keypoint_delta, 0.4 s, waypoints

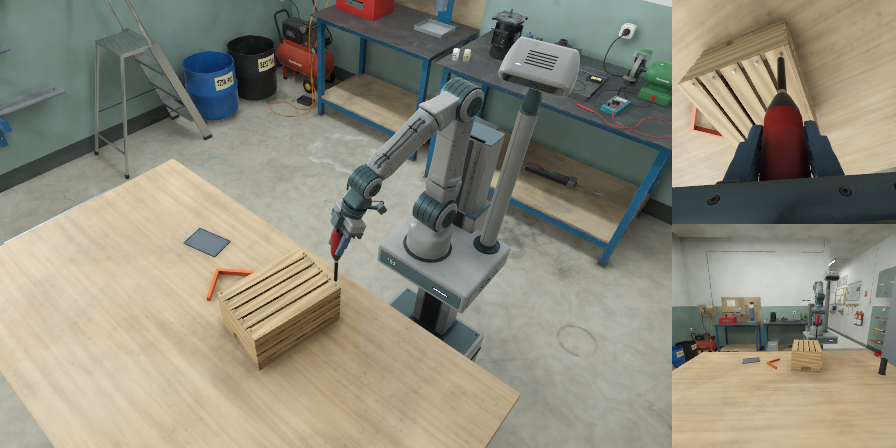R 20 1014 993, -32 94 -13, 40 1 -91, 37. Base. Camera 1351, 1 68 73, 100 -2 0

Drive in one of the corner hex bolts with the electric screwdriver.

R500508501504500491496500510 B500500500
